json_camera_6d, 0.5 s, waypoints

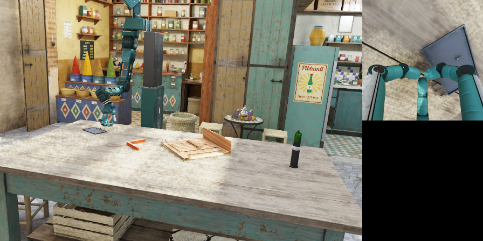R -526 42 2176, -16 98 10, -98 -17 12, 9, tips 0 -13 136, 11 6 136, -11 6 137. Base. Camera 605, 5 -97 -23
{"arm": {"position": [-0.526, 0.042, 2.176], "rotation": [-0.135, 0.073, -0.988, -0.977, -0.175, 0.121], "gripper": 0.009, "thumb": [0.000, -0.013, 0.136], "index": [0.011, 0.006, 0.136], "middle": [-0.011, 0.006, 0.137]}, "base": [0.000, 0.000, 0.000]}

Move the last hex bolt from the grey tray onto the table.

{"arm": {"position": [-0.526, 0.034, 2.174], "rotation": [-0.137, 0.071, -0.988, -0.979, -0.164, 0.124], "gripper": 0.009, "thumb": [0.000, -0.013, 0.136], "index": [0.010, 0.006, 0.136], "middle": [-0.011, 0.007, 0.137]}, "base": [0.000, 0.000, 0.000]}
